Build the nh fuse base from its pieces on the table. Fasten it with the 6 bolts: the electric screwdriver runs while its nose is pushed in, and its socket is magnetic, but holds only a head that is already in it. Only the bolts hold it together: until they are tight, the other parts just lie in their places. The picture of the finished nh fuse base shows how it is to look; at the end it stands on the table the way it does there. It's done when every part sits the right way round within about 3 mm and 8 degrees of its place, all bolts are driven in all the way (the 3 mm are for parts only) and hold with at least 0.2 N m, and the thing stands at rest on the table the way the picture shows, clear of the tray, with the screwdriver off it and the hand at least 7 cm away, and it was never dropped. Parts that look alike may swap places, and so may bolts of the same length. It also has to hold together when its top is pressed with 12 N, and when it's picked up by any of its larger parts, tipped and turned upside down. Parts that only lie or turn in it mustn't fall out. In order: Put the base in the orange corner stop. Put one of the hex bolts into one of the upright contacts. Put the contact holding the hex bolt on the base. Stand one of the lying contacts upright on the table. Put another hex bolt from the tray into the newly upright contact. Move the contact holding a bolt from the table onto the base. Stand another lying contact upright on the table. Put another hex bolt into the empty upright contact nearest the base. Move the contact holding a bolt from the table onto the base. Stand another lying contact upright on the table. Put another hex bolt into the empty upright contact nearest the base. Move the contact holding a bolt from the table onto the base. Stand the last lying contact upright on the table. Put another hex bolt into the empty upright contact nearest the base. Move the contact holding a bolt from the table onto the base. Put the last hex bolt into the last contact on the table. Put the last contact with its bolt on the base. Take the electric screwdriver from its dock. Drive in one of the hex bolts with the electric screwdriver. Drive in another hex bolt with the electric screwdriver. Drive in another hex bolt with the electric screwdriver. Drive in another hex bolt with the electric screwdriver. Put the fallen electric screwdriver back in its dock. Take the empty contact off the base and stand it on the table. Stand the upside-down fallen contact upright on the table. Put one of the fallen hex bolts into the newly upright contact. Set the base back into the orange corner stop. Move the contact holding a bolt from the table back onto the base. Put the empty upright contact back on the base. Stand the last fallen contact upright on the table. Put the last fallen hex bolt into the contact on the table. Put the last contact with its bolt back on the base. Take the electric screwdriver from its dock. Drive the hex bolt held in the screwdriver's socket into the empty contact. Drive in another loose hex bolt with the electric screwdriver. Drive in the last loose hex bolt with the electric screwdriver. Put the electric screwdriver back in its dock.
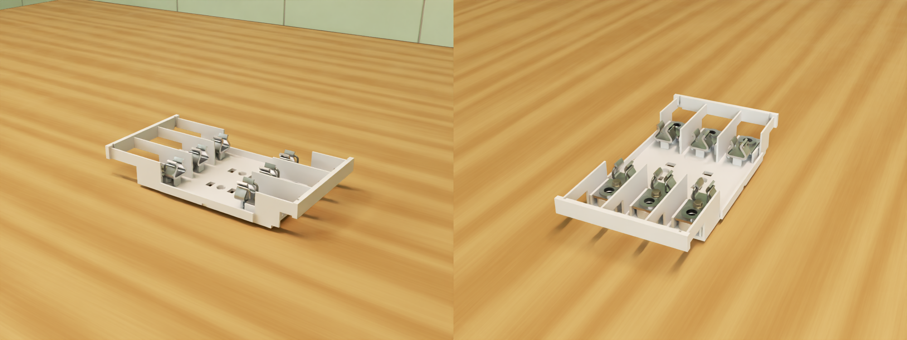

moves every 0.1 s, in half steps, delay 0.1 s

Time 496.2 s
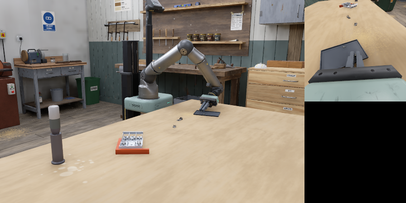C513 R576604656444547432423499563006e552509679

R500506500502500498500
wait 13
R500500500
R500480500
R498454496502502498500
R489436488504508496500e460456504
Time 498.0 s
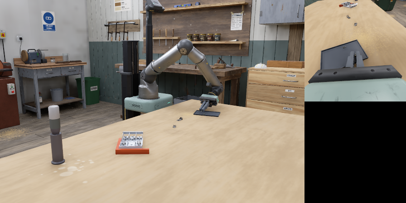C513 R576603656444548432423499563006e551508679

R481436479508518494500
R475460469511536487500
R472486461517552479500
R468500453517556475500e450504458
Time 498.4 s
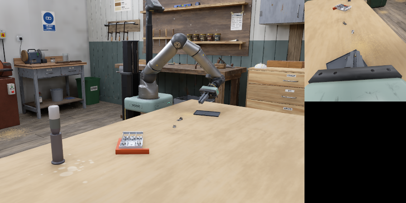C513 R572591651438555444433500575006e541499679

R464502452513556475500
R466506450511556475500
R470508447507554474500
R467508445503552472500
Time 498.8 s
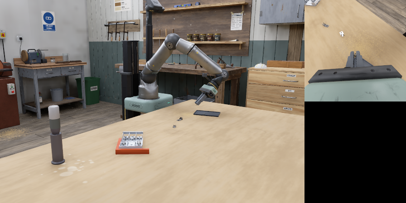C513 R565591641433572480472500596006e530500670

R465506446501554472500e440506467
R466506448499554472500
R468508449497554472500
R468506451493554472500
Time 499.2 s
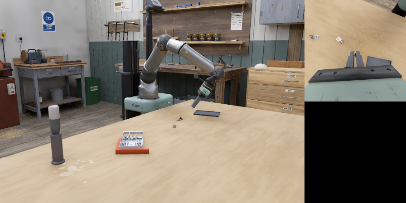C513 R558592628448585507513500599006e518501663

R468506449489554472500
R466506448487556473500
R463506444485556475500e440492497
R461504446481556479500
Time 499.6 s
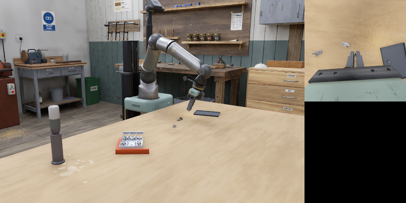C513 R551594617473595517554500584006e505500661

R460502448477558479500
R460502448475558481500
R461502446475558485500
R463506444473558487500e477484515
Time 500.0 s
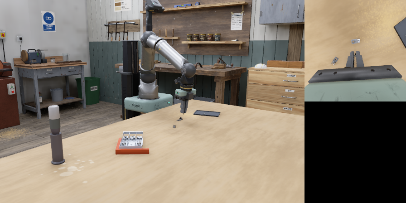C513 R542594605494600508585501553006e495496663

R463508444470556491500
R463508444470556495500
R470506447472552497500
R472510459478542499500
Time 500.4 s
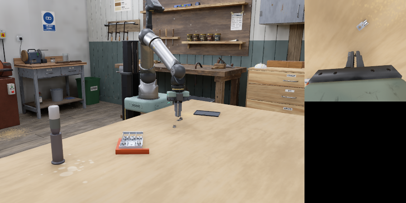C513 R533596590500599484600501505006e494492667

R483514475484528501500
R491518488492514500500
R498518498
R500514500498500502500
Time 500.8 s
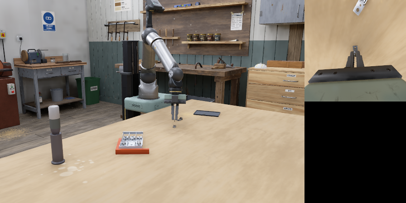C513 R529599585496597475599500487006e497492667

R500510500
R500506500500500500500
hold
hold
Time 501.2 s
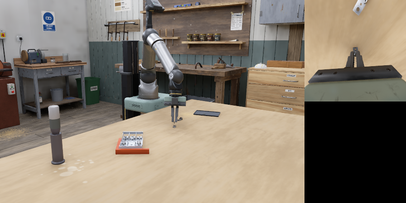C513 R529601585496597475599501486006e498493666

hold
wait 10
R500504498
R500512496
R500518496500498502500
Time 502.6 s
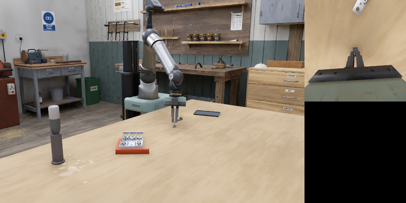C513 R529602585496597475599501486006e498493666

R502514498
hold
hold
hold
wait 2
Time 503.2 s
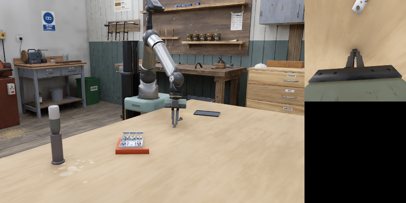C513 R529604585495597475599502487006e499495665

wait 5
R500502500
R500506500
R500508500
hold
hold
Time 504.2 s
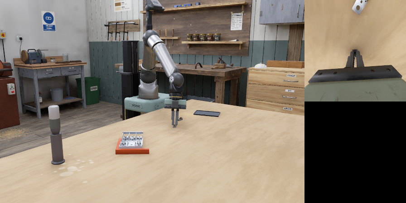C513 R529605585495597475599502487006e499495664

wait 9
R498502500502500500507
hold
R500500498500500500529
R502492500500494500500
